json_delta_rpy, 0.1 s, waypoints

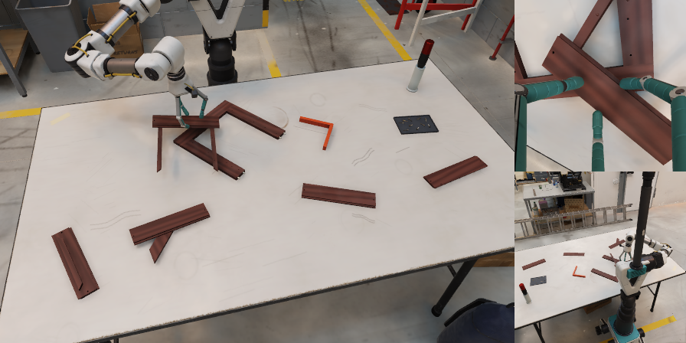R 416 -177 837, -7 13 -99, 1 -99 -14, 55, tips 0 -32 200, 28 21 200, -32 14 200. Base. Camera 1515 -193 1783, -64 15 -76, 22 97 1

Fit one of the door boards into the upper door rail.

{"arm": {"position": {"x": -14.4, "y": 54.4, "z": -2.3}, "rotation": {"roll": 4.0, "pitch": 1.2, "yaw": 20.7}, "grip": 0.18, "thumb": {"thumb_x": 0.0, "thumb_y": -0.1, "thumb_z": 0.3}, "index": {"index_x": -42.3, "index_y": -8.7, "index_z": -14.0}, "middle": {"middle_x": 43.5, "middle_y": -6.3, "middle_z": -13.0}}, "base": {"forward": 0.2, "left": -0.3, "turn_left": 0.0}}
